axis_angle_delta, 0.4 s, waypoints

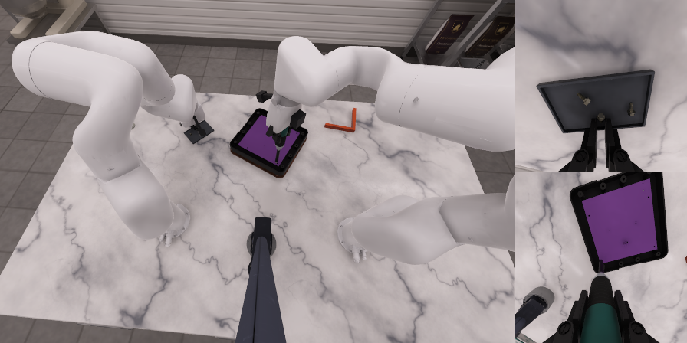R 312 -38 242, -1 1 -100, 74 -67 -1, 34. L 484 334 31, 18 14 -97, -61 79 0, 10. Camera -98 5 787, 44 4 -90, 8 -100 0

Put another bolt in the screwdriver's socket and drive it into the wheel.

right position: 0.0 0.0 0.1; rotation: -0.28 -0.04 0.96 0.1; gripper: 0.0
left gripper: 0.1
